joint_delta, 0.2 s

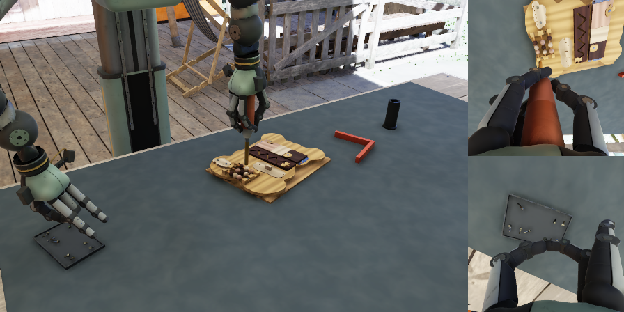R joints 43 49 -47 67 -80 -18 53, 531 -395 73, 0 17 -98, 76 64 11, 0, tips 0 -8 128, 23 89 140, 0 5 129, -23 89 140. L joints 94 16 -112 88 -72 2 73, 539 77 193, 2 6 -100, 0 100 6, 27, tips 0 15 144, 23 0 146, 0 -29 147, -23 -1 146. Torso joints 837. Base. Camera 1332 -454 644, -74 45 -50, 52 85 0

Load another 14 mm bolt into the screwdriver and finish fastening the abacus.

R517521463474522639587500t500502499i500503498m500496497r500504497 L510500517512523520514485t500483492i500500500m500527491r500500499 T501 B500500500
